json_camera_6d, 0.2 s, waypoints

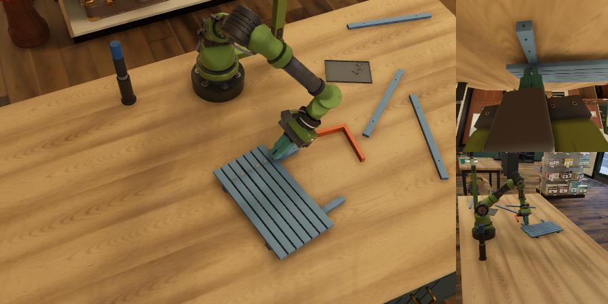R 135 3 1375, -56 67 49, 55 74 -37, 6. Camera 1171, -1 -57 -82
{"arm": {"position": [0.135, 0.003, 1.375], "rotation": [0.611, -0.060, 0.789, 0.555, 0.744, -0.372], "gripper": 0.006}}

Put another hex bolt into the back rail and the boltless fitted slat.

{"arm": {"position": [0.136, 0.001, 1.375], "rotation": [0.595, -0.037, 0.803, 0.551, 0.746, -0.374], "gripper": 0.000}}
